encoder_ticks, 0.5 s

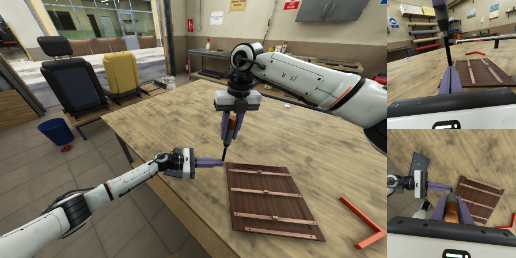R joints 97 10 -82 67 -87 101 43, 532 -40 1022, 0 0 -100, 25 -97 -1, 30. L joints 32 27 -51 74 -45 43 -99, 528 -31 862, 25 -97 -8, -97 -25 0, 2. Torso joints 358. Base. Camera 155 17 1339, 77 15 -62, 20 -98 0
3152,2164,1110,2805,1060,3195,2534,30,2414,2353,1472,2890,1536,2532,921,2,358,0,0,2048

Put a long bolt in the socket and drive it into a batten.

3150,2165,1108,2808,1058,3193,2535,0,2406,2346,1487,2887,1548,2543,901,0,359,0,0,2048
